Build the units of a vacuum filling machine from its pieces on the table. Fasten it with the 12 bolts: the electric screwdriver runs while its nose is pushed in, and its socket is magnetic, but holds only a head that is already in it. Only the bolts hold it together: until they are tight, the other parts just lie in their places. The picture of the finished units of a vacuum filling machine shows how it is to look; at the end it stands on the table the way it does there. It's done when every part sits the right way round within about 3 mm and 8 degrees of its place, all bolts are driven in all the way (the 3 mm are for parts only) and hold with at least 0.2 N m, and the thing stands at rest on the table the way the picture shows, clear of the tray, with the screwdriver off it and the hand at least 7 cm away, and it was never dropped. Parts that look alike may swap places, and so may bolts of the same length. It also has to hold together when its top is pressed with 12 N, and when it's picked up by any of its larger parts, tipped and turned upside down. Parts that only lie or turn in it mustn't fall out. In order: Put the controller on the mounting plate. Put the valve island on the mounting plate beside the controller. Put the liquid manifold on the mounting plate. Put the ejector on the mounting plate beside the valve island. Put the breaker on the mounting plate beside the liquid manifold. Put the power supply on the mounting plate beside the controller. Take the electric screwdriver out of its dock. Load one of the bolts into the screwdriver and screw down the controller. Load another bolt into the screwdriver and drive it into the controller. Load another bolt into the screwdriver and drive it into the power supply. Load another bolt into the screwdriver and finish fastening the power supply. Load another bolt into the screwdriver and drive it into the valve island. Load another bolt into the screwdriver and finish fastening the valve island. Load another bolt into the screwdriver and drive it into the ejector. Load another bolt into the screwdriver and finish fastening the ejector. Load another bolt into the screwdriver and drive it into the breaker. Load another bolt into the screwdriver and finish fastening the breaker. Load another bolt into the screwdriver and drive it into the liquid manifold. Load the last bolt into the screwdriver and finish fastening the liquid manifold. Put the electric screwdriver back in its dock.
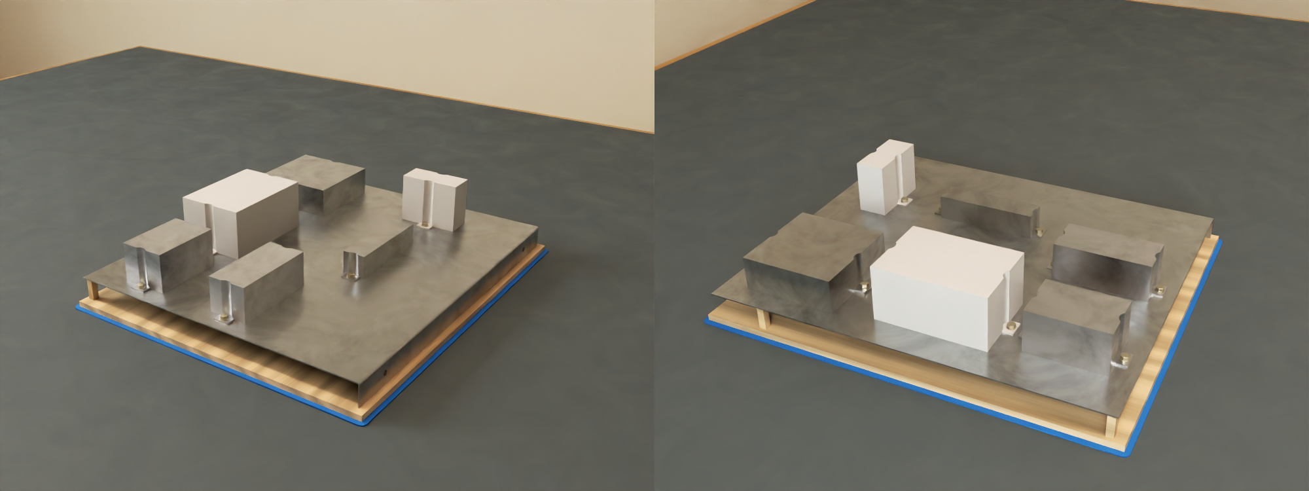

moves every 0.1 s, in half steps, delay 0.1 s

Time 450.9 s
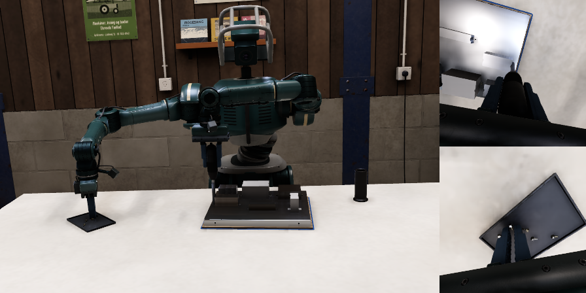C512 R391622592500600501525501403008e393556666 L490586593501600500401501512033e564530606

R500500500500500500492
hold
hold
hold
hold
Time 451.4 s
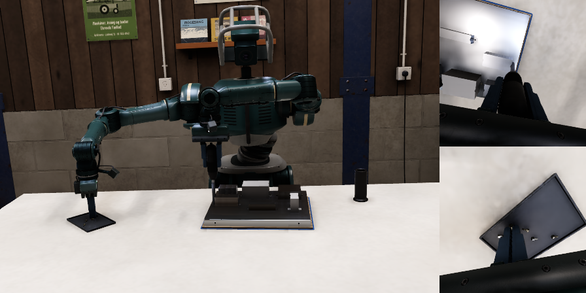C512 R391622592500600501525501403002e393556666 L490586593501600500401501512033e564530606

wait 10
R499498498 L502506499
R502490499 L502502499
R502482499 L502494499
R501474502 L502486499
R500474500 L502478499
